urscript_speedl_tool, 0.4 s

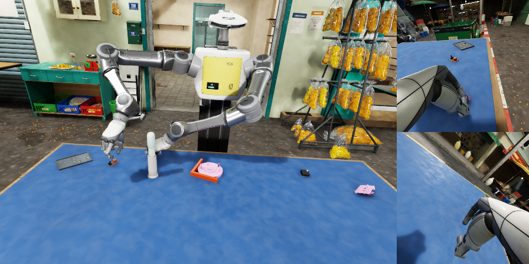R -331 504 794, -8 100 -4, -30 -6 -95, 16, tips 16 28 123, 17 73 123, 7 47 80, -11 44 71. L -209 622 996, -18 90 40, 88 -3 47, 0, tips 18 -43 122, 20 -56 124, 7 -48 72, -11 -45 64. Base. Camera 628, 2 43 90, 100 -5 0

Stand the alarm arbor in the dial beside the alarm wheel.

speedl(in_tool([0.021, 0.002, -0.028, -0.02, -0.01, -0.11]), a=5) # right
rq_move(234) # right
set_thumb([0.003, 0.013, 0.000]) # right
set_index([0.003, -0.013, 0.000]) # right
set_middle([0.000, 0.000, 0.000]) # right
set_ring([0.000, 0.000, 0.000]) # right
speedl(in_tool([0.003, -0.001, -0.009, 0.00, 0.00, 0.00]), a=5) # left
rq_move(255) # left
set_thumb([0.000, -0.002, -0.001]) # left
set_index([0.000, 0.000, 0.000]) # left
set_middle([0.000, 0.000, 0.000]) # left
set_ring([0.000, 0.000, 0.000]) # left
set_base([0.000, 0.000, 0.000])
